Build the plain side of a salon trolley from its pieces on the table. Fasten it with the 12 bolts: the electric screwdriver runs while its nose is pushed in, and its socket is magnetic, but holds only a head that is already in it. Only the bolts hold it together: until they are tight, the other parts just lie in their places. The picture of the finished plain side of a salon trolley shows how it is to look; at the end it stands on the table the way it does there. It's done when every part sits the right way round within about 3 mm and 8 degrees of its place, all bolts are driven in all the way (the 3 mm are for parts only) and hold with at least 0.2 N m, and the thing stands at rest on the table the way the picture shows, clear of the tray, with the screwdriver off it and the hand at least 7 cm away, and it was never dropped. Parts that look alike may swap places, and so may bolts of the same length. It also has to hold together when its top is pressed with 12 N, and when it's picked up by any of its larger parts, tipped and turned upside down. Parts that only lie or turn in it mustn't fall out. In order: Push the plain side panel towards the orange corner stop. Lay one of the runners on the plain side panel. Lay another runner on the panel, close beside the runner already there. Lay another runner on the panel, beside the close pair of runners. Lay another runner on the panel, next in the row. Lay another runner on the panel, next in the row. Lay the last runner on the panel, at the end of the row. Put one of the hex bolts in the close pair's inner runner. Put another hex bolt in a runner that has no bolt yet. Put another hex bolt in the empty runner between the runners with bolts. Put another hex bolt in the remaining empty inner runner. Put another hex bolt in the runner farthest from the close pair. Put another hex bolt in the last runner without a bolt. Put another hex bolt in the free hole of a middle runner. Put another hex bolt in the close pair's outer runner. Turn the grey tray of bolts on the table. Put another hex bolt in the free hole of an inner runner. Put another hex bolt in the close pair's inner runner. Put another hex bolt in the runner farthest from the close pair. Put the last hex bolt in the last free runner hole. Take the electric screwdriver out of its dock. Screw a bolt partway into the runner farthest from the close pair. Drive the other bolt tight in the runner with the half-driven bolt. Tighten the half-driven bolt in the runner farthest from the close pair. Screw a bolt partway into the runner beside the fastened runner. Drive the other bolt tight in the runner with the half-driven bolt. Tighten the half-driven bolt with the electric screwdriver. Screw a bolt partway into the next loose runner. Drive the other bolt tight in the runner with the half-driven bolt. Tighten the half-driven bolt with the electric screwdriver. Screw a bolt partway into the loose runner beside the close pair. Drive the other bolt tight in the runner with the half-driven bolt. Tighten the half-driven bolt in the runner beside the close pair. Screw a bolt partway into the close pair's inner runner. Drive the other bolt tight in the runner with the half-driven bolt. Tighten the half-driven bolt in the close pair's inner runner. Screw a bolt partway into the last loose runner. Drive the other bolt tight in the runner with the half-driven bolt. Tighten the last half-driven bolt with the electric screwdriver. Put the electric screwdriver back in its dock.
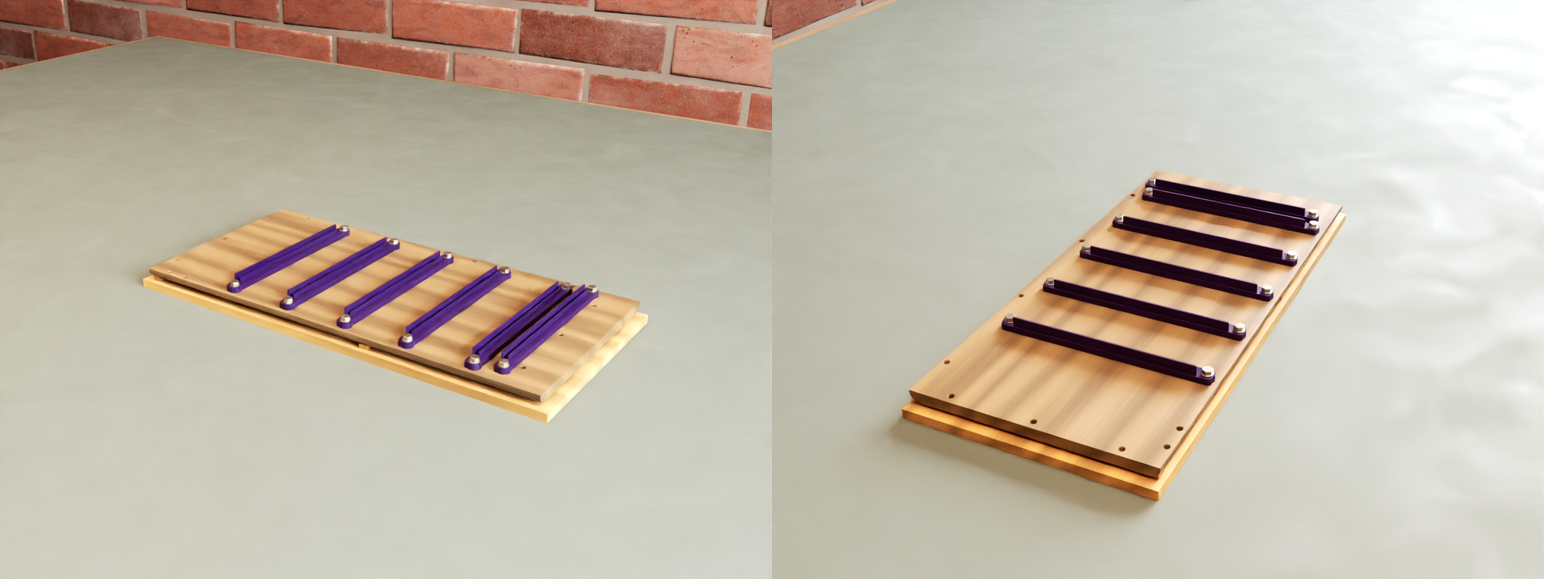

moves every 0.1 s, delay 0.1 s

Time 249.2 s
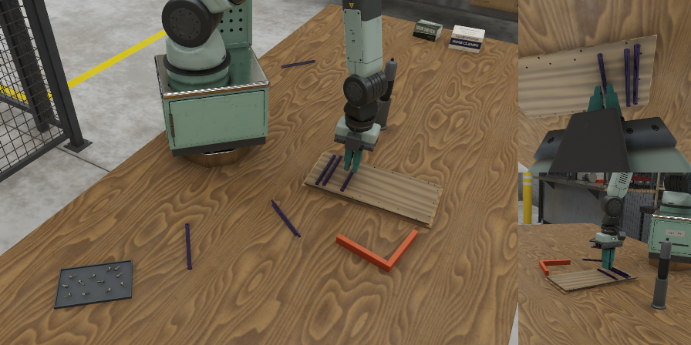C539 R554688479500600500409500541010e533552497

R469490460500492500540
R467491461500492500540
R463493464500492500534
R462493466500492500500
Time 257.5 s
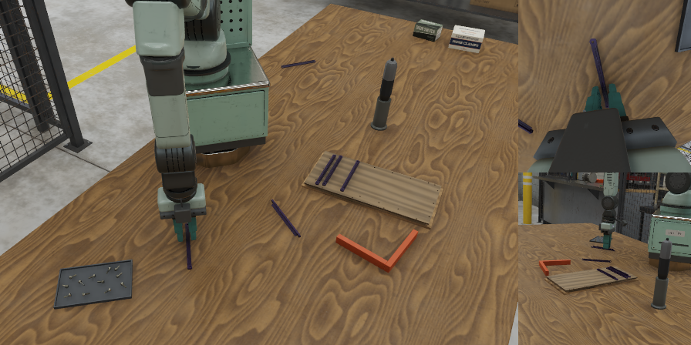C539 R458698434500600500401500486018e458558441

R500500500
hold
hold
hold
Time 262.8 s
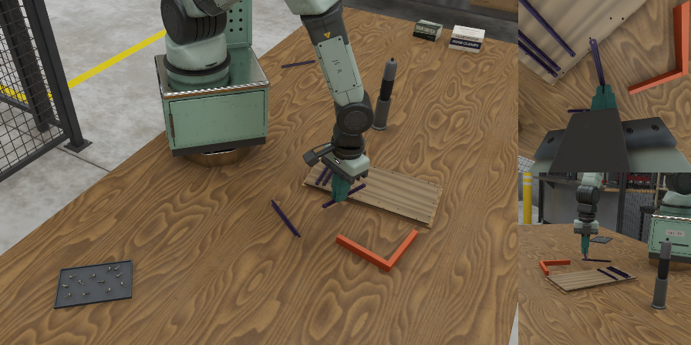C539 R545684451499600500560500420003e508553459

R523501522500482499500
R523502522500482500500
R521503522500483500500
R519503521500485500500
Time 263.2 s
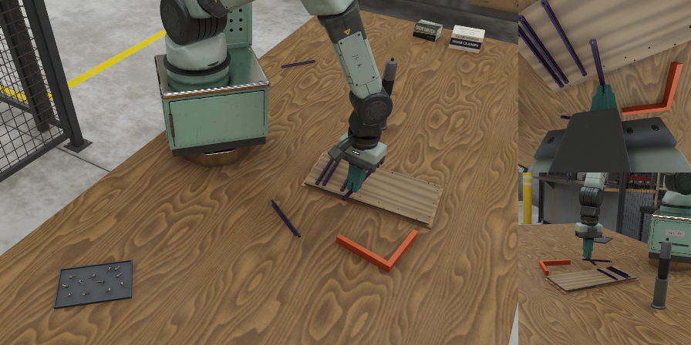C539 R556684462499600499581500441003e515556463

R516503519500488500500
R512504514500494500500
R508505510
hold
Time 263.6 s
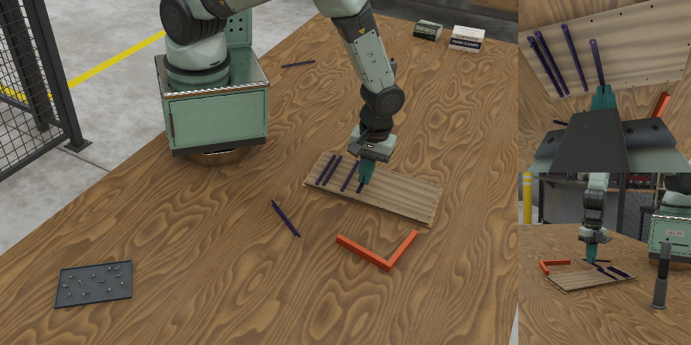C539 R562686468499600499588500453003e519558465

hold
hold
hold
Re502498504
hold
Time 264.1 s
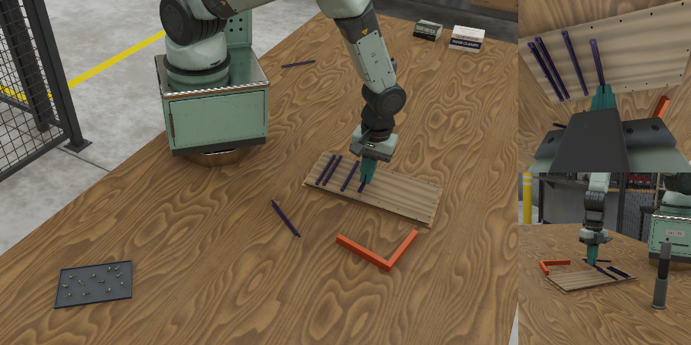C539 R563686469499600499588500453003e520558466

hold
R500500500
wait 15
R501501501
R502502503
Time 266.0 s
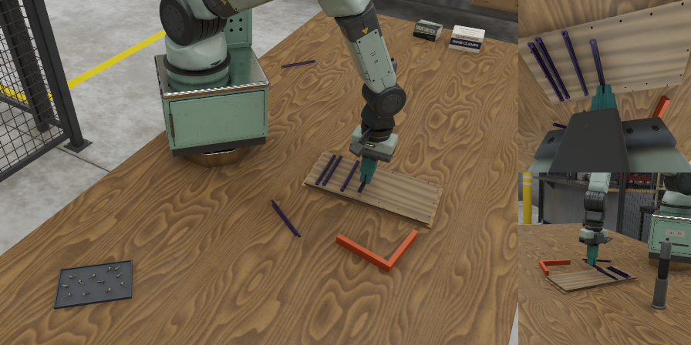C539 R563687470499600499588500453003e521558467

R503505506
R503507507
R504510508
R504511507
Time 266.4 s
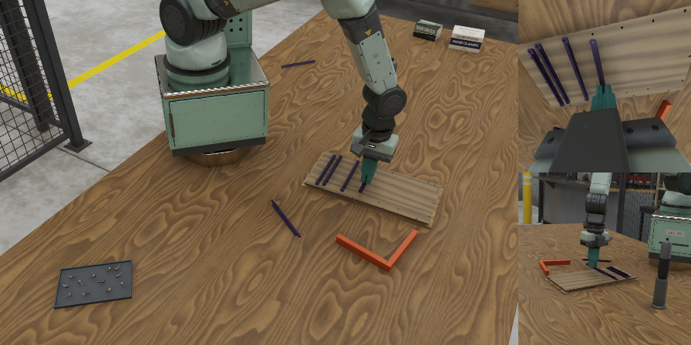C539 R564689472499600499588500453003e523559468

R503511505
R501510503
R500508501
R500505500
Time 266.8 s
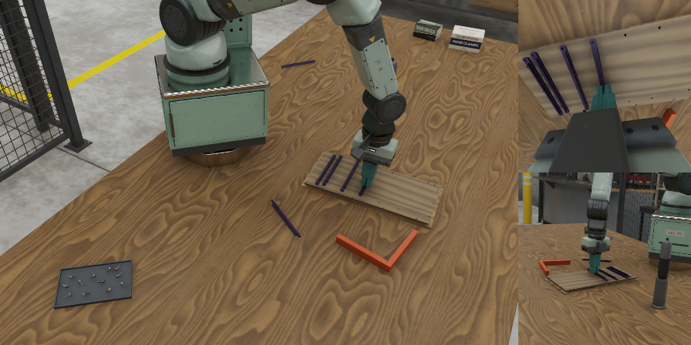C539 R565694474499600499588500453003e527563470

hold
hold
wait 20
R500500500500500500515
R500500500500500500507
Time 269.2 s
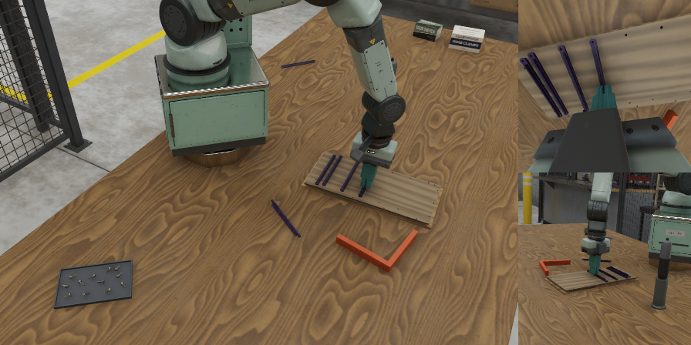C539 R565694474499600499588500453003e527564470

hold
hold
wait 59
R500496500
R500490499
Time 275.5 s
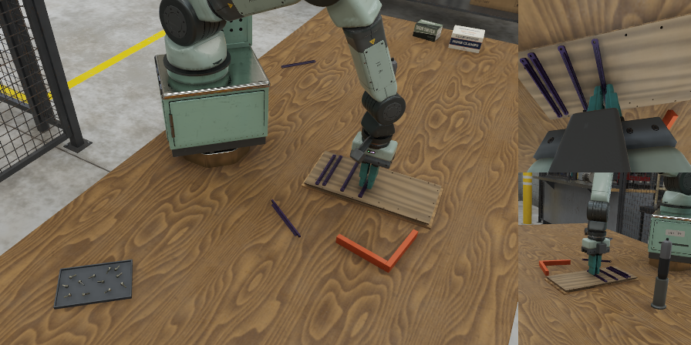C539 R565694474499600499588500453010e527564470

R494484494500496500500
R486481488500491500540
R477482483501486500540
R472485479501483500540
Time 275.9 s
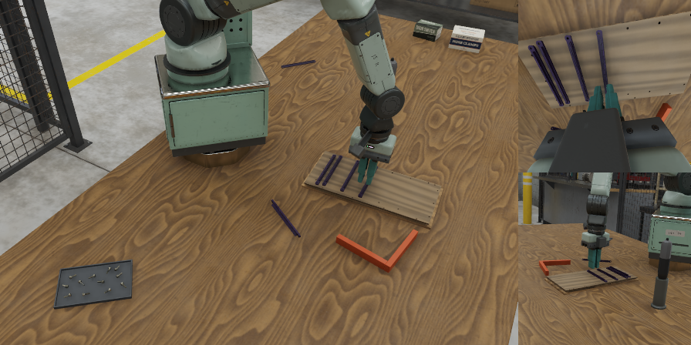C539 R561687471500600499592500462018e519557466

R468487475500481500535
R468489474500481500500
R467490474500481500500
R466491473500481500500
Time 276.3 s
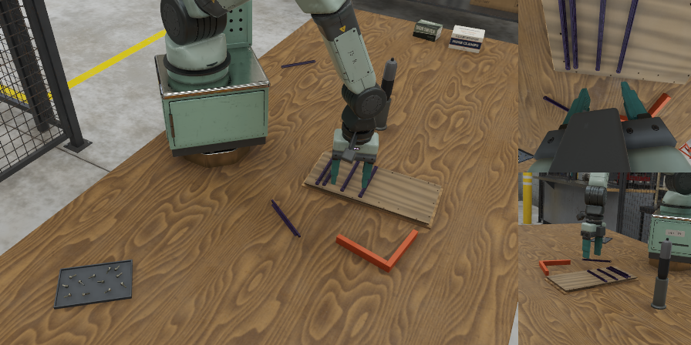C539 R549682461500600500599500485060e508553460

R466492473500481500500
R466493474500482500500
R464494472500481501500
R465495473500481501500
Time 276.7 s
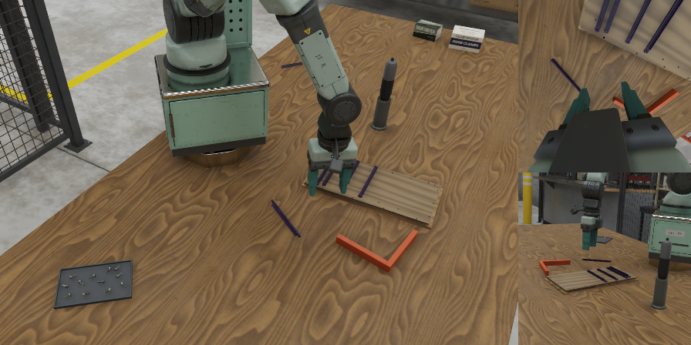C539 R534679450500600500599500513060e492550452

R469497476500483500500
R474498479500485500500
R480499484500490500500
R487501489500495500500
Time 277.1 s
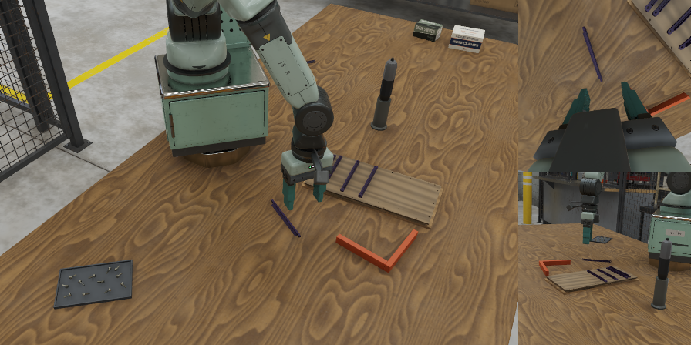C539 R521677440499600500592501538060e477550447

R494502495
hold
hold
hold
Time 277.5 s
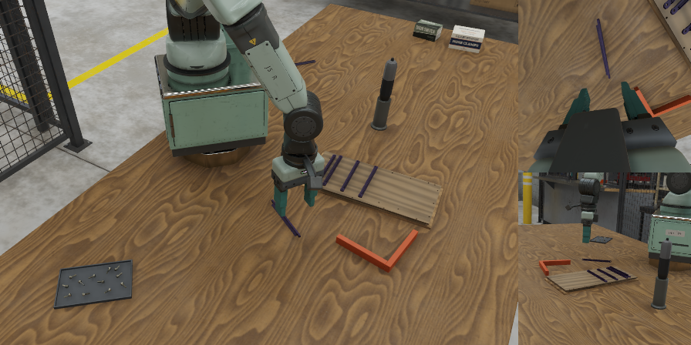C539 R517678437499600500591501543060e473550446

Re504497503
hold
hold
R499500500
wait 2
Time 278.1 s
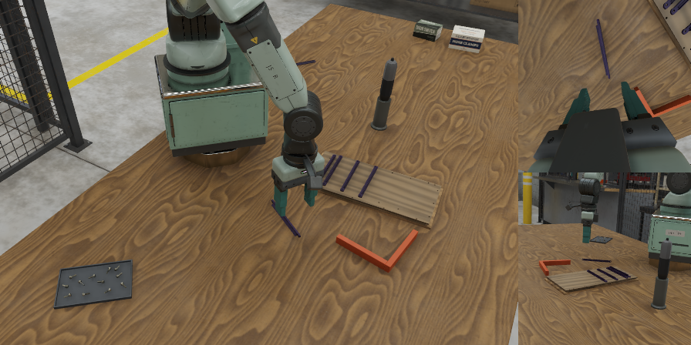C539 R517678437499600500591501543060e475550447

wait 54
R500499500500502500500
R500499500500504500500
R501499499500508500500
R501500499500512500500
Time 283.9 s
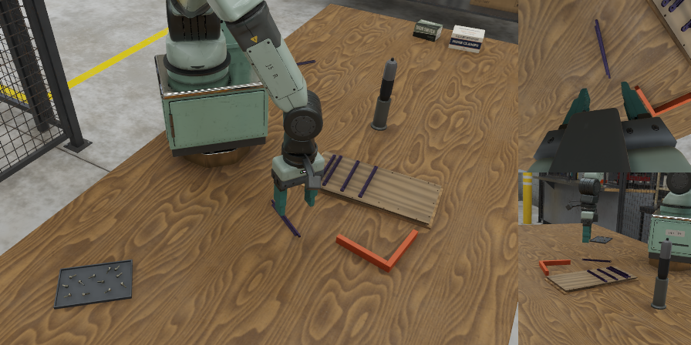C539 R517677437499600500592501539060e475550447

R501501500500516500500
R501502500500517500500
R501502499500518500500
R501502499500519500500
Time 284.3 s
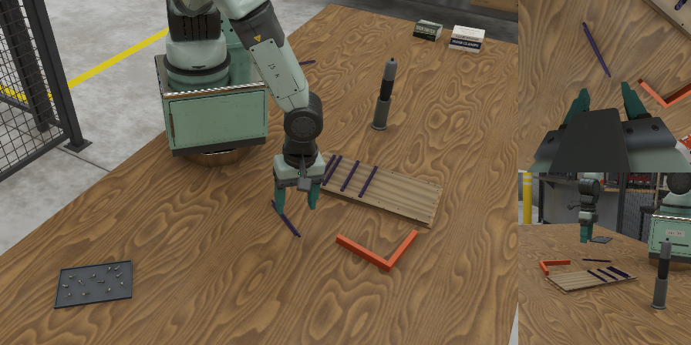C539 R517678436499600500599501516060e477549448

R500502500500519500500
R501502500500519500468
R501502500500519500500
R501502499500519500500
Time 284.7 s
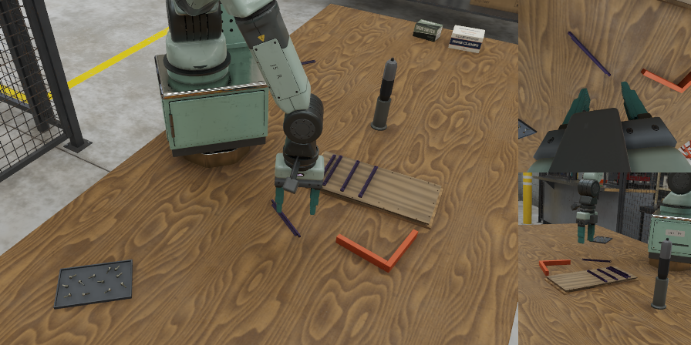C539 R518679436500600500599500487060e480548449

R501503499500519500500
R501503499500518500500
R500502499500518500500
R501502499500519500500
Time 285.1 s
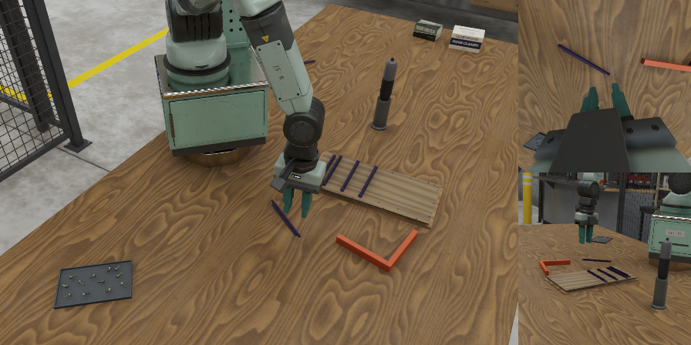C539 R518680436500600500592500460028e484548450

R501503499500519500500
R501503500500519500500
R501503500500519500500
R502503499500518500500
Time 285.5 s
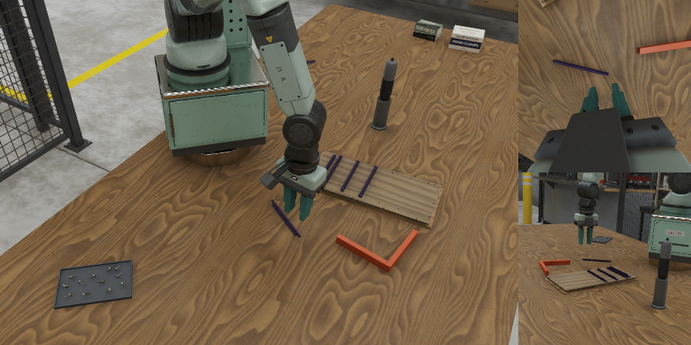C539 R518681436500600500574500433028e488548452

R501503499500518500500
R501503499500519500500
R501503500500519500500
R501503499500519500500
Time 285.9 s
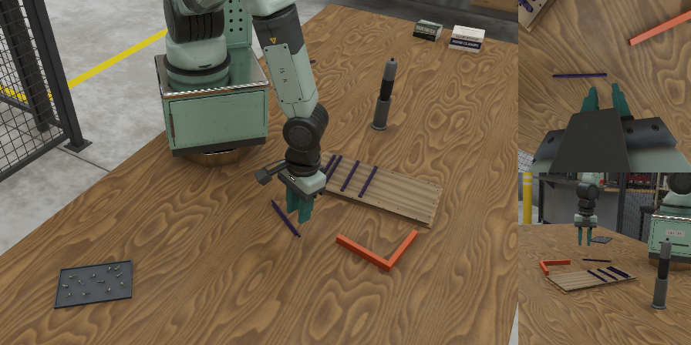C539 R519682435500600500555500416028e490549452

R501504500500518500500
R500504499500518500500
R501503499500519500500
R501503499500519500500
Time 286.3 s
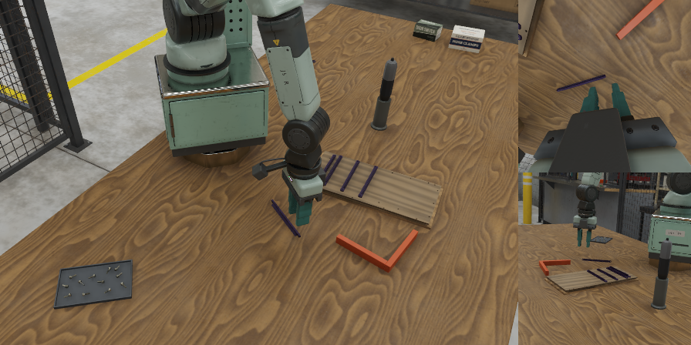C539 R519684435500600500530500405028e494550453

R502504500500519500500
R501504499500518500500
R501503499500519500500
R501503499500519500500
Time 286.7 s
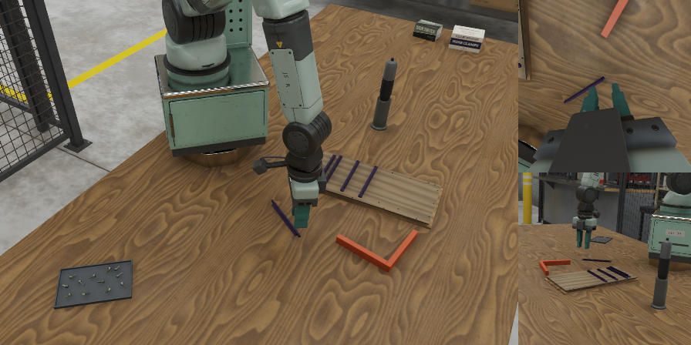C539 R520685435500600500501500400028e497551454

R501503499500518500500
R501504500500519500500
R501504500500518500500
R501504500500519500500
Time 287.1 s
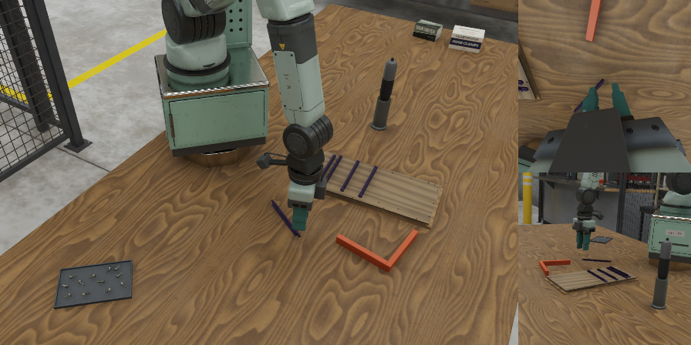C539 R520687435500600500473500404028e499552455

R501504499500519500500
R501504499500519500500
R501504499500519500500
R501503499500518500500
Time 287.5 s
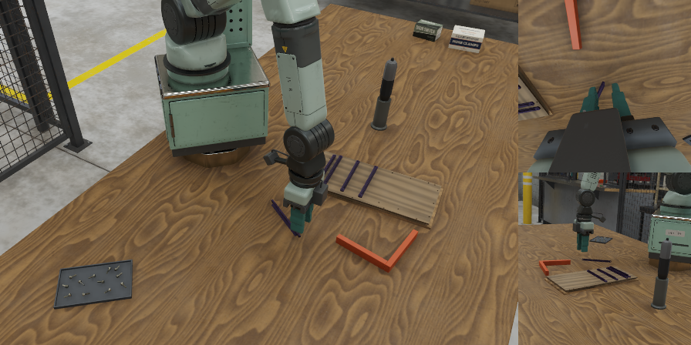C539 R521689434500600500447500415028e502553455

R502503499500518500500
R502504499500519500500
R501505499500519500500
R500505500500519500500
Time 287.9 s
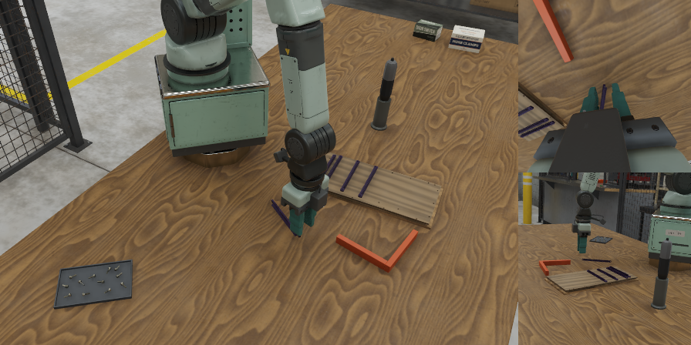C539 R521690434500600500426500433028e505554456

R501504500500517500500
R501503499500515500500
R500504499500510500500
R500505500500505500500
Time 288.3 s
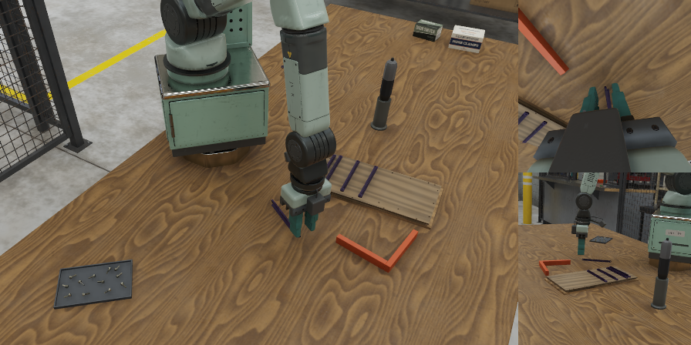C539 R522692433500600500412500453028e507556456

R501504500500502500500
hold
hold
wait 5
R500505500
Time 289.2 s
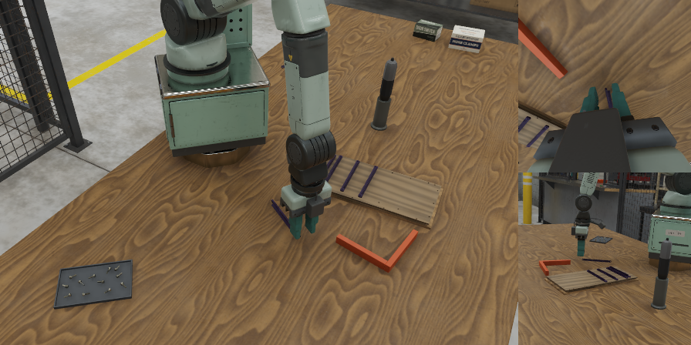C539 R522693433500600500410500456028e508557456

R500510500
R500512500
R500512500
R500508500
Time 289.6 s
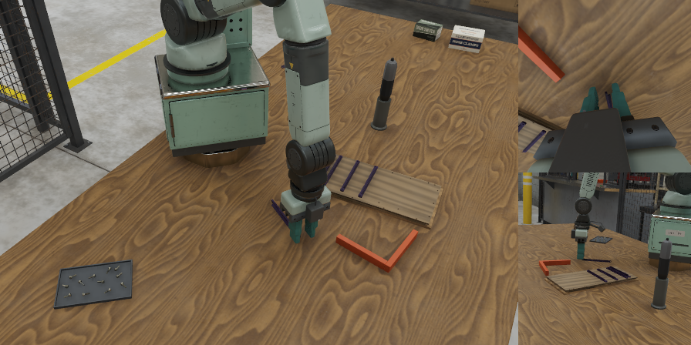C539 R522697433500600500410500456028e509560454

R500503500500500500472
hold
hold
hold
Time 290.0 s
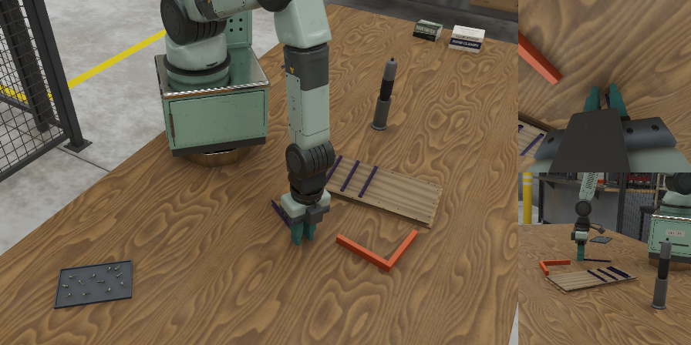C539 R522699433500600500410500456014e509562454

hold
hold
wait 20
R500497500
R500492501
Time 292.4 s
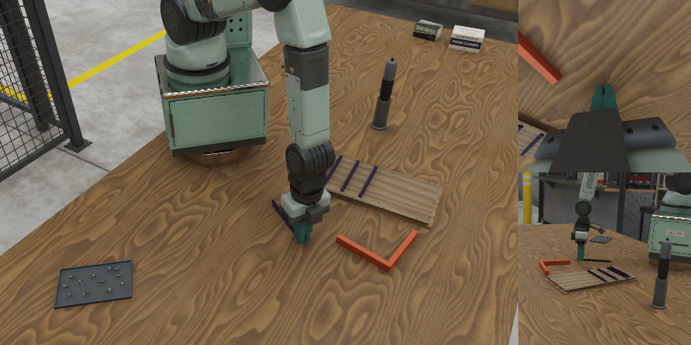C539 R522698433500600500410500456004e509562454

R502487503500495500500
R506485505500487500500
R510485508500479500500
R512486511500473500500
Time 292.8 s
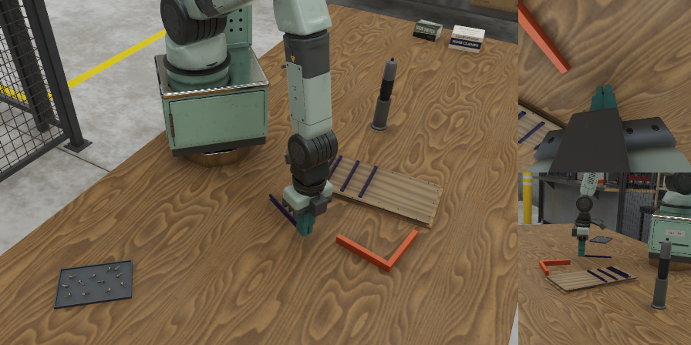C539 R524692436500600500420500440004e508556457

R514489513500470500500
R516491514500469500500
R516492515500470500500
R517492515500470500500
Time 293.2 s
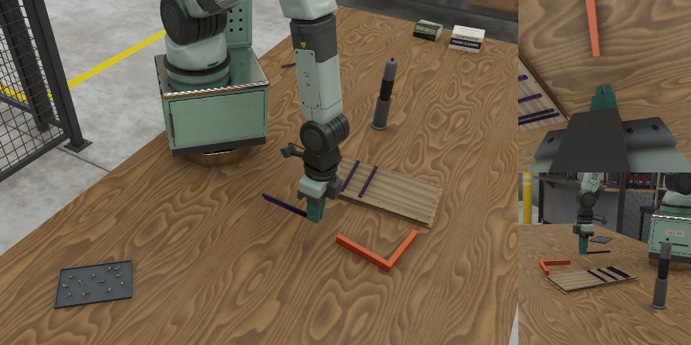C539 R530689441500600500449500414004e509554460

R517494515500470500500
R518495516500469500500
R519495517499469500500
R520495517497471500500
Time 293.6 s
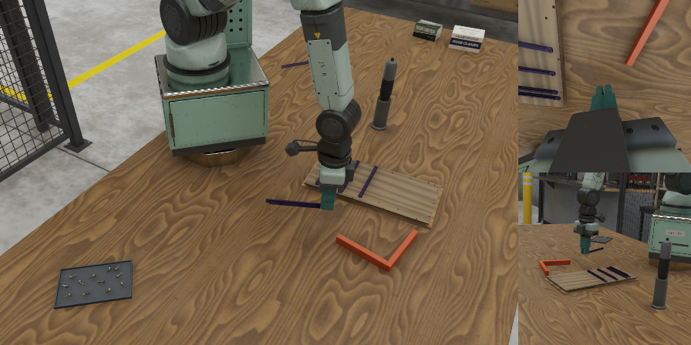C539 R537686447500600500492500400004e511552463

R521496518494470500500
R520497518493471499500
R521497520492471497500
R521498520491472495500
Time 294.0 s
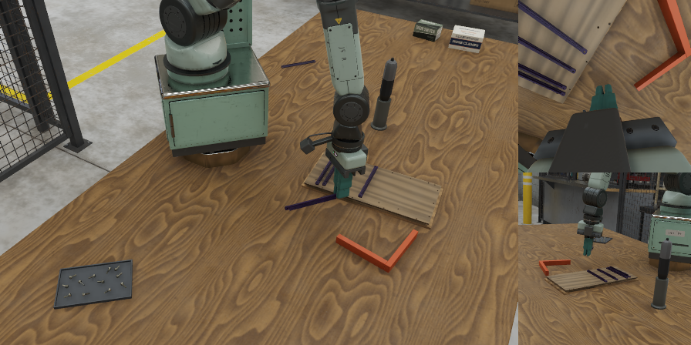C539 R546684455503600491536491407004e518550473

R523498520491473494500
R525498521491473493500
R526499523490473491500
R527499525490474488500
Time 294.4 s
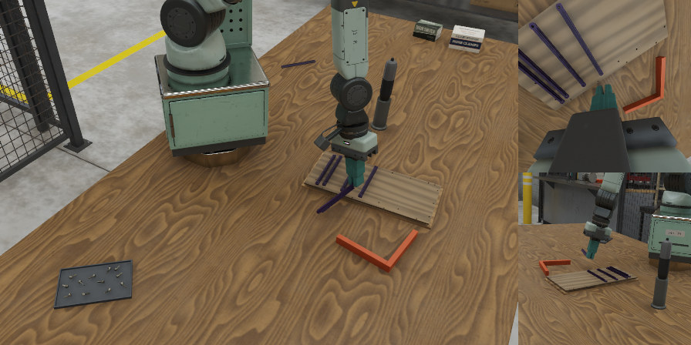C539 R557684464518597482569475432004e529549491

R531500528489479485500
R535501531488486482500
R538502534487492478500
R540503536486497476500
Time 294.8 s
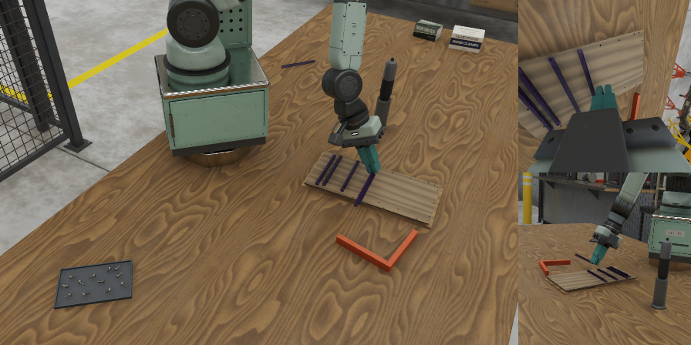C539 R571684477545586475575448459004e540557521

R538505533487500476500
R533508528488501477500
R523509520491500482500
R513510513495500490500
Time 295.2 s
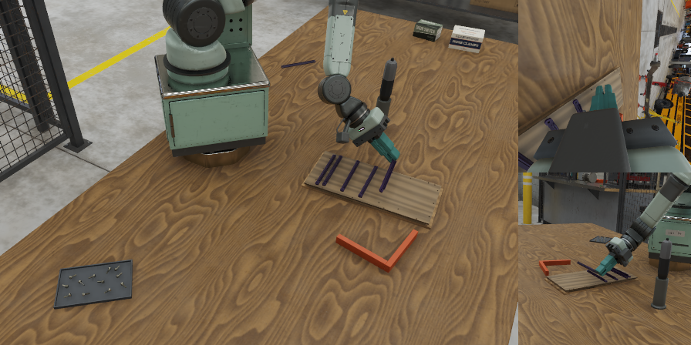C539 R586686490571560463554420473004e543579553

R505509506499501496500
R501505502
R500501501500500500500
R500501500
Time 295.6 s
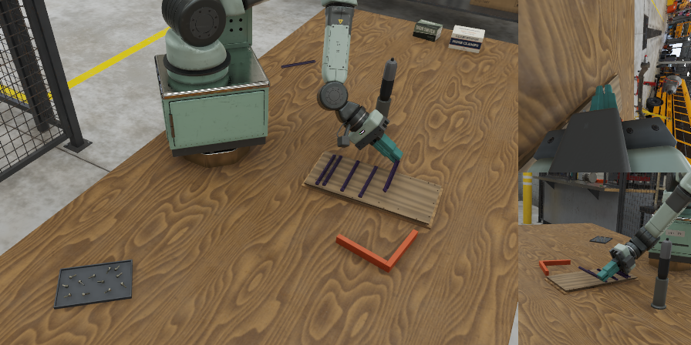C539 R589688492574555461548416474004e542587559

hold
hold
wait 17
R500501500
R500503500
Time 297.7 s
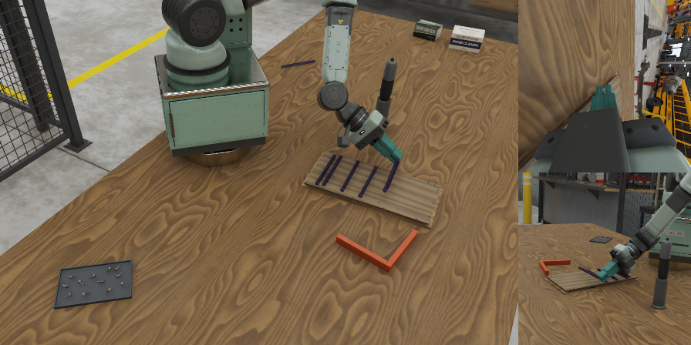C539 R589689492574555461548416475004e542588559

R500506500
R500509500
R500510499
R499511499
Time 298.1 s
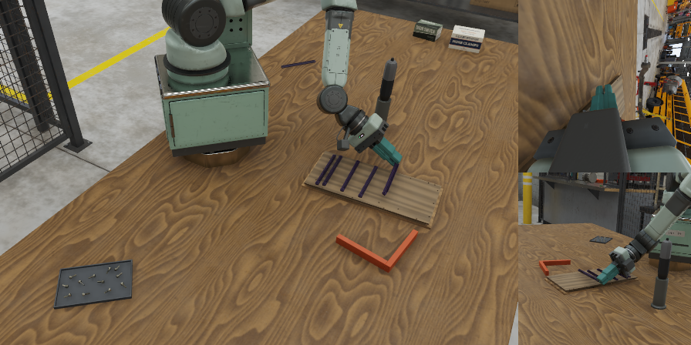C539 R589692492574555461548416475004e543591559

R499509500
R500506501
hold
hold
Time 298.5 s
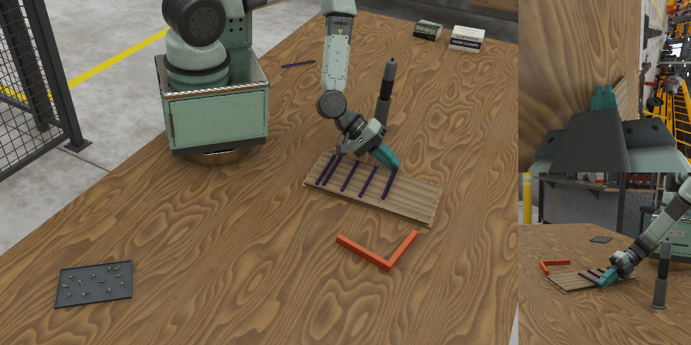C539 R589695492574555461548416475004e544594559

hold
hold
Re503496493
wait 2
R500500500500500500514
